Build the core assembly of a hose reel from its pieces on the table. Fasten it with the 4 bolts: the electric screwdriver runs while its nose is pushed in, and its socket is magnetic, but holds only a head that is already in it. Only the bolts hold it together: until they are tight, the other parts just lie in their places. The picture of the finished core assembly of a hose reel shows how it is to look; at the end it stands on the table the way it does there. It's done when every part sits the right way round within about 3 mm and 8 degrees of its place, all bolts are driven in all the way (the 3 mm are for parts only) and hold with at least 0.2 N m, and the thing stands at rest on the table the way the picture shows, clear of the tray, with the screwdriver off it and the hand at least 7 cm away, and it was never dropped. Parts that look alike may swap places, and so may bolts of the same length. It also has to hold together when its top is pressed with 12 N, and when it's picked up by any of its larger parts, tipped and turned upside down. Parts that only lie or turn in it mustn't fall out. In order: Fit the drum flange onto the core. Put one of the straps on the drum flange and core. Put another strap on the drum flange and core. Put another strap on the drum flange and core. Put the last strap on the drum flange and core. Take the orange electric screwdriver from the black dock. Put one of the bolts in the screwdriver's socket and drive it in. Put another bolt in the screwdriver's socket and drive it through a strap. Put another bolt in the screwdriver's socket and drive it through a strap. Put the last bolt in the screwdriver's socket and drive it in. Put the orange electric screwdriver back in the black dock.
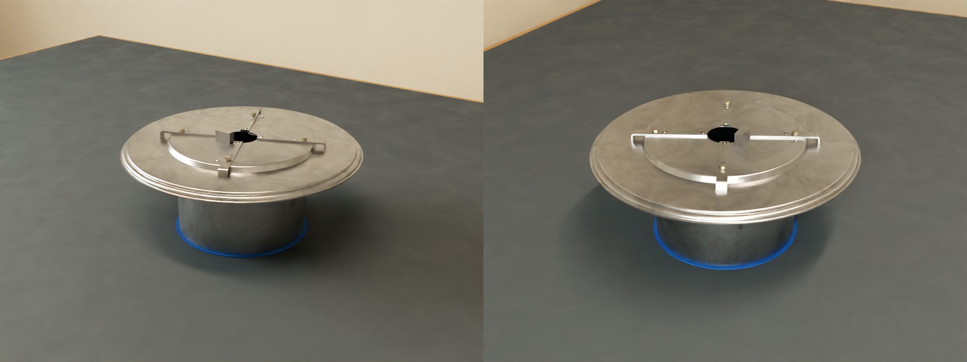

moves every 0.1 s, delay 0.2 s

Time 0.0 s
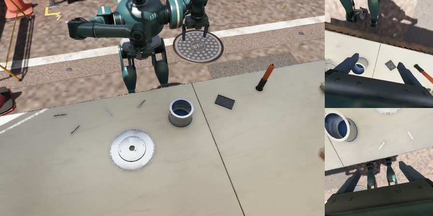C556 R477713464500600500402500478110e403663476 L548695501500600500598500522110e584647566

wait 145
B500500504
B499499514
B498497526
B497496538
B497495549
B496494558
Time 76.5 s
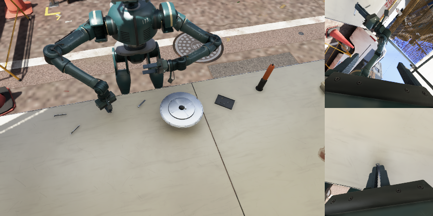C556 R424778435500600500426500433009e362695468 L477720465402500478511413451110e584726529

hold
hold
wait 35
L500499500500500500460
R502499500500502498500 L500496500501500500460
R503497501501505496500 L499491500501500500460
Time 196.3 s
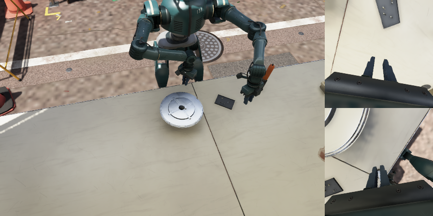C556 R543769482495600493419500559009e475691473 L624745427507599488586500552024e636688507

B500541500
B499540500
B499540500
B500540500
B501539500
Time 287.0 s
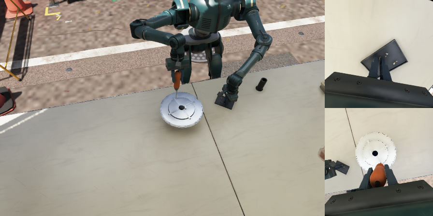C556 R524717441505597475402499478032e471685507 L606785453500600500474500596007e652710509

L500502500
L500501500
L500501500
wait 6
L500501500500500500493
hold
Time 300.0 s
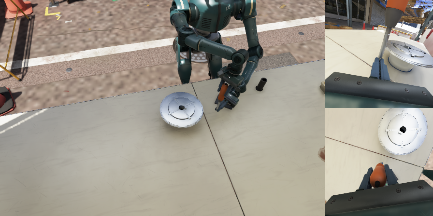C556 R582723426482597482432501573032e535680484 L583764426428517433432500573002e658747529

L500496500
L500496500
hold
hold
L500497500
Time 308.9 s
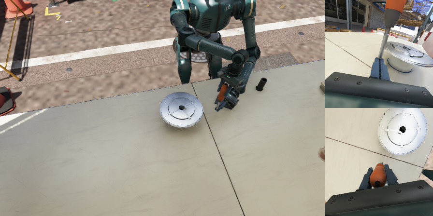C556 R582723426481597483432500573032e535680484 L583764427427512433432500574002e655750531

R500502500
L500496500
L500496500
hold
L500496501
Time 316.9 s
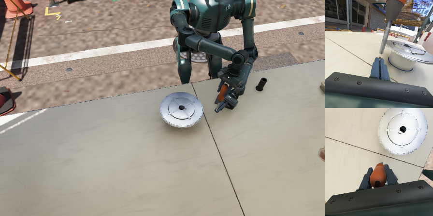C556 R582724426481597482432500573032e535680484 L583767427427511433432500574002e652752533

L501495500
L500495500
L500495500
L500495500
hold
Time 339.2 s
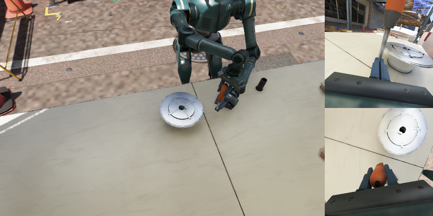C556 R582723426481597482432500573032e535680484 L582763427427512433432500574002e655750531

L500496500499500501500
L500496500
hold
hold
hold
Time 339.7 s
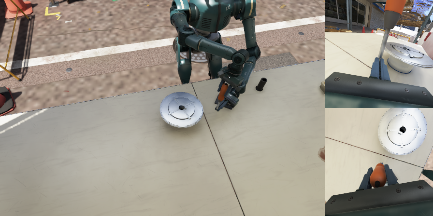C556 R582723426481597482432500573032e535680484 L583763427427511433432500574002e655750531

hold
hold
hold
L500498501
L500500501
L500502500
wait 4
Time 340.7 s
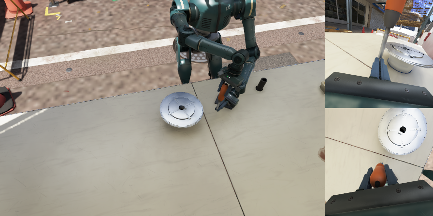C556 R582723426481597482432500573032e535680484 L583763427427511433432500574002e654751532

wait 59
L500499500499500501490
L500499500498500502500
L500498501498500502500
L500498501498500502500
L500497500498500502500
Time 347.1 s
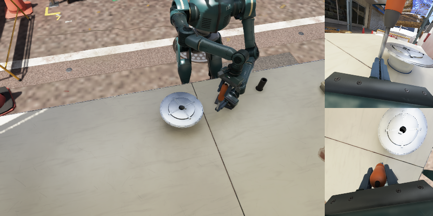C556 R582723426481597482432500573032e535680484 L583764427427509433432500574002e653751532

L499496500498500502500
L499495500
hold
L500495500499500501500
L500495500
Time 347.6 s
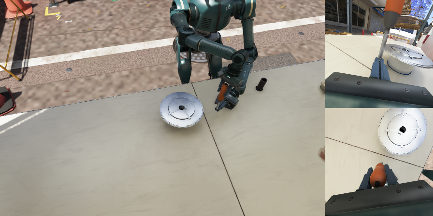C556 R582723426481597482432500573032e535680484 L583763427427507432432500574002e652753533

L500495500
hold
L499496500
hold
L500496500
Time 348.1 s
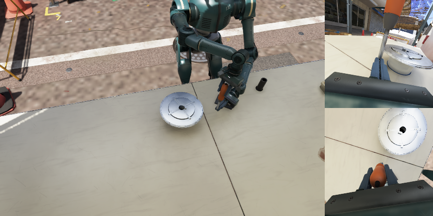C556 R582723426481597482432500573032e535680484 L583762427426506433432500574001e652753533

hold
hold
hold
L500499500
L500502500
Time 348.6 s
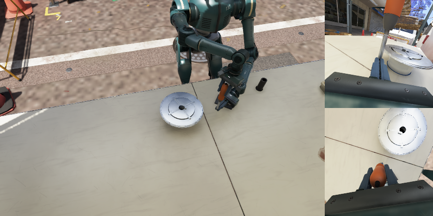C556 R582723426481597482432500573032e535679484 L583762427426506432432500574002e652752533

L500503500
L499503500
hold
L500501501
hold
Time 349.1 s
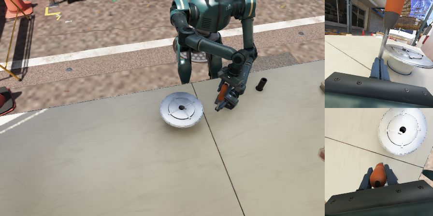C556 R582723426481597482432500573032e535680484 L582763426426506433432500574002e651753533

hold
L500500500
hold
hold
hold
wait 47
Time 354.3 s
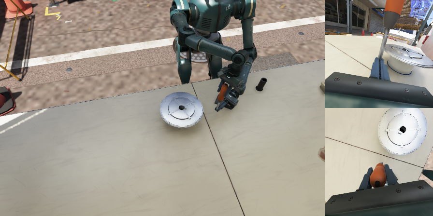C556 R582724426481597482432500573032e535680484 L582763427427506432432500574002e650753533

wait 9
L500500500500500500514
L500501500500500500508
hold
L501501501
L502502502
L503502503
L504502504
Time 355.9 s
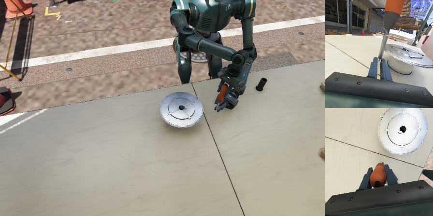C556 R582724426481597483432500573032e535680484 L582764427426505432432500574009e650753533

L505503505
L506504506
L506504505
L506505504
L504504503
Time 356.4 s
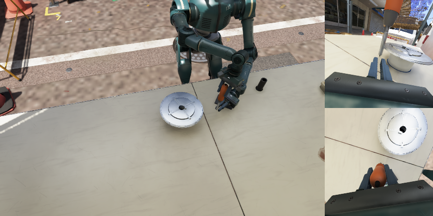C556 R582724426481597483432500573032e535680484 L585765429427506432432500574009e653755536

L502502502
L501501501
hold
hold
hold
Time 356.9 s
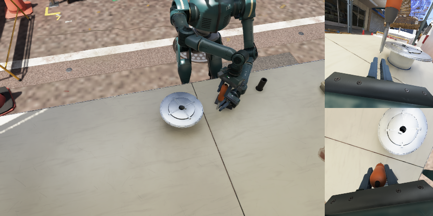C556 R582724426481597482432500573032e535680484 L587767430427506432432500574009e653756537

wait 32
R499498500 L501499501
R495496500500499500500 L504499504
R490493500500497500500 L507500508501500498503
R482488499500494500500 L510502512503501493503
R476484497501492500500 L511502513505501489496
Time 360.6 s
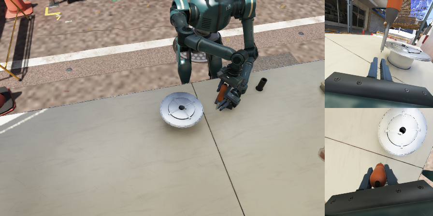C556 R580723426481597482431500573032e534680484 L588767431427506432432500574009e654756538

R473483497501491499500 L510504513506501486500e544469489
R472483497500490499500 L508506513507502483500e538462484
R469485497500490500500 L506507513509503481500e528461482
R464487496501489500500 L505508513512503477500
R460488495501488500500 L505510512514504474500
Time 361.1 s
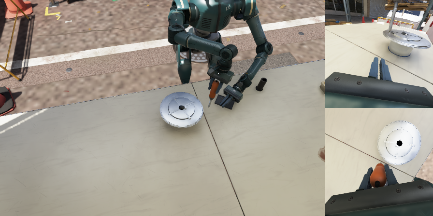C556 R567715424485597480421500561032e522677484 L593769438429530436435509576007e674744534

R458490495500487500500 L506509512514504473500
R458491495500487500500 L506508513514506473500
R458491496500487500500 L506507514515507474500
R457492496500487500500 L506507515516508474500
R457494495499487500500 L506507516516508475500
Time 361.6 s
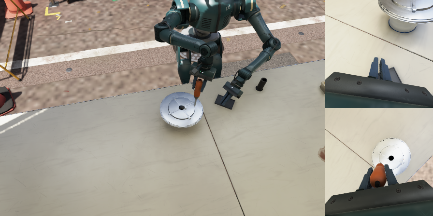C556 R546710422490597478409500541032e505676488 L596774445450573454449518584007e677728525

R458498495499488500500 L507506515516509476500
R461502496500489500500 L508505515517509477500
R466507497500490501500 L507505514517509478500
R473511497499492501500 L506507512515507482500
R483512498499495500500 L505508509511506487500
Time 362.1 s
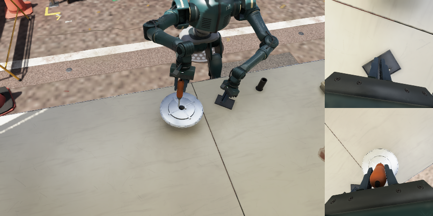C556 R524710419495597475402500520032e490678494 L600777452483597485469509595007e664716514

R492511499500498500500 L504509506507504492500
R499509500 L502509504503502496500
R500506500 L500508502501500498500
R500502500500500500500 L500506501
hold
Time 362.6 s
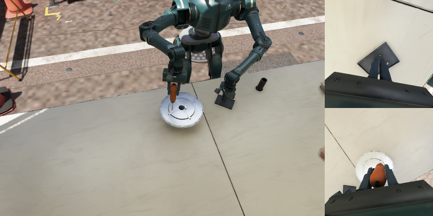C556 R518716419496597474401500513032e485682496 L602781456500600500477500597007e652714510

hold
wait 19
R500500501
R500501501
R500502500
R501503500
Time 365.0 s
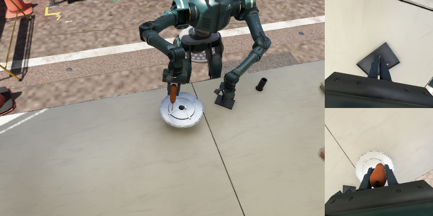C556 R518716419496597474401500513032e484682496 L601782456500600500477500597007e652715510

R501504500
R501505500
R500504501
R500503501
R500502501
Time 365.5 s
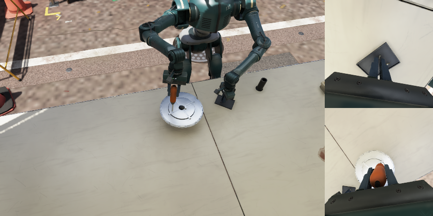C556 R518719418496597474401500513032e484683496 L601782456500600500477500597007e652715510

R501503500
R501502500
R501501500
R501500500
R500500500
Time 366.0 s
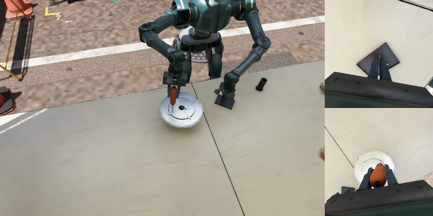C556 R518721418496597475401500513032e484684496 L601782456500600500477500597007e652715510

R500500501
hold
hold
hold
hold
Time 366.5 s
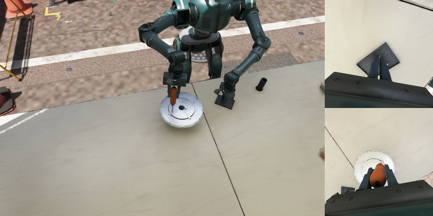C556 R518721419496597474401500513032e484684496 L601782456500600500477500597007e652715510

hold
hold
hold
R500500500
R500501500
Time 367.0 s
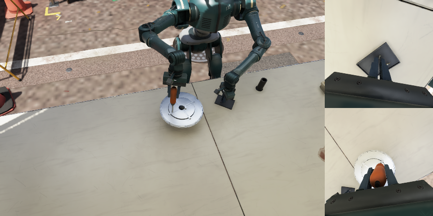C556 R518721419496597474401500513032e484684496 L601782456500600500477500597007e652715510

R500502500
R500503500
R500505500
R500506500
R499507500
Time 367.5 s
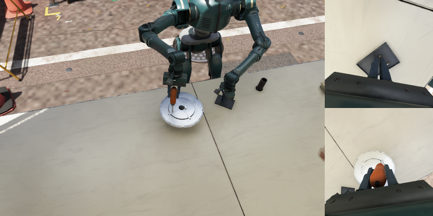C556 R518722419496597474401500513032e484684496 L601782456500600500477500597007e652715510

R499507500
hold
R500505500
hold
hold
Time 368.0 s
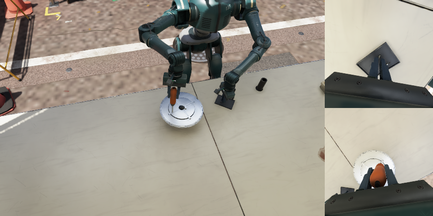C556 R518723419496597474401499513032e483685496 L601782456500600500477500597007e652715510

R500506499
hold
hold
hold
hold
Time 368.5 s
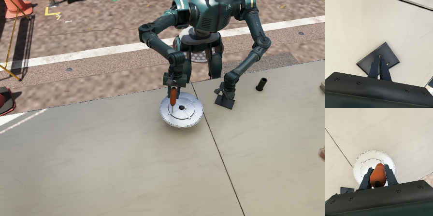C556 R518723419496597474401499513032e483685496 L601782456500600500477500597007e652715510

hold
R500506499
hold
R500506499
R500506500
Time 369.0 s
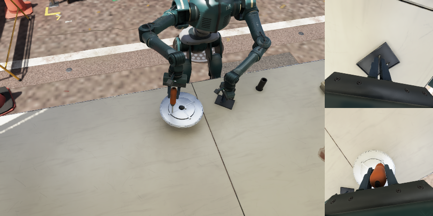C556 R518723419496597474401499513032e483685496 L601782456500600500477500597007e652715510

Re498499502
R500506499
hold
R500506499
hold
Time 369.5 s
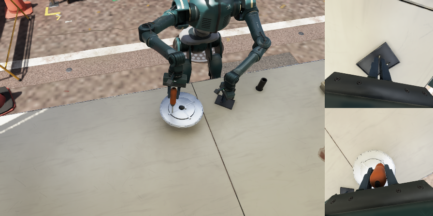C556 R518723419496597474401499513032e483684497 L601782456500600500477500597007e652715510

hold
R500506499
hold
R500506499
hold
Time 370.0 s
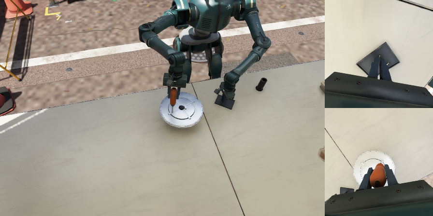C556 R518724419496597474401499513032e483684497 L601782456500600500477500597007e652715510

hold
hold
hold
hold
hold
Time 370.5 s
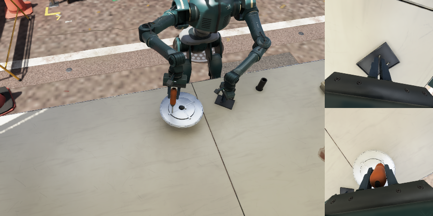C556 R518724419496597474401499513032e483684496 L601782456500600500477500597007e652715510

hold
hold
hold
hold
hold
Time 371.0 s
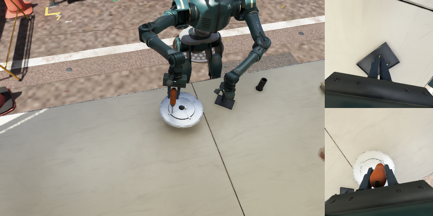C556 R518724419496597474401499513032e483684497 L601782456500600500477500597007e652715510

hold
hold
R500505499
R500504499
R500503499
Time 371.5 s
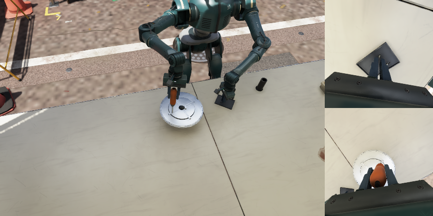C556 R518724419496597474401499513032e483684497 L601782456500600500477500597007e652715510

R500501499
R500498499
R500496500
R500493500
R500489500
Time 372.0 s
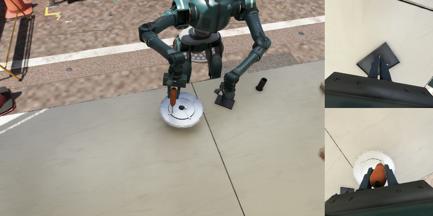C556 R518723419496597475401499513032e484684496 L601782456500600500477500597007e652715510

R500485500
R501488501
R501490500
R500493500
R500495500
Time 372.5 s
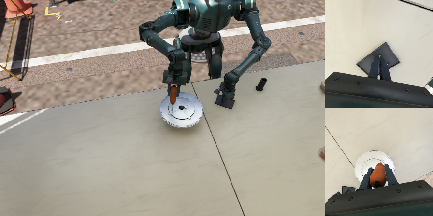C556 R518718419496597474401500513032e484682496 L601782456500600500477500597007e652715510

hold
hold
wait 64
L500500500
L500502500
L500503500
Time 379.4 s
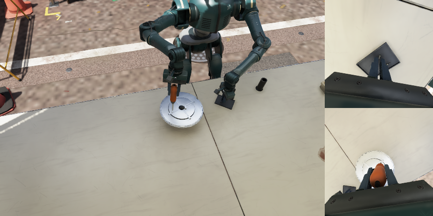C556 R518717418496597474401500513032e485682496 L601782456500600500477500597007e652715510

L500505500
L500505500
L500505501
L500504501
L500503500
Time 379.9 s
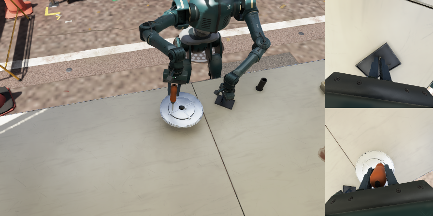C556 R518717418496597474401500513032e485682496 L601784456500600500477500597007e651716510

L500502500
L499502500
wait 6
L500501500500500500493
hold
hold
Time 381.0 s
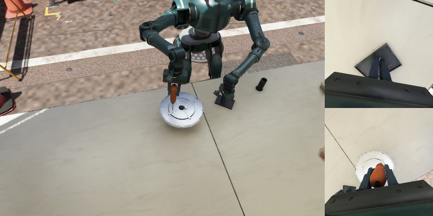C556 R518717418496597474401500513032e485682496 L601786456500600500477500597007e651717511

hold
hold
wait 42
L499499501
L499496501
L500492500
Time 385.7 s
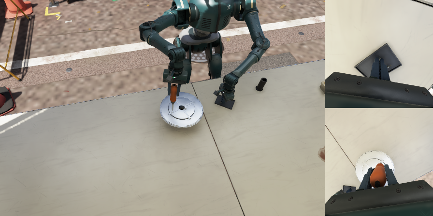C556 R518717418496597474401500513032e485682496 L601786456500600500477500597002e651717511

L500488499499500501500
L499483498498499503500
L497478497496497506500
L496473495493496509500
R501497501 L494469492490495512500
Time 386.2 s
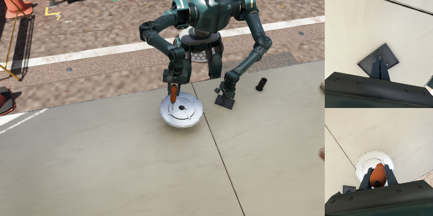C556 R518717418496597474401500513032e485682496 L601780456498600498476501597002e653714510

R504493501500501500500 L493465490488493515500
R510488501500503500500 L493463489487492517500
R519484502500506500500 L493462488487493518500
R529484503500508500500 L491466487488493518500
R538485504501511500500 L489471483489493518500
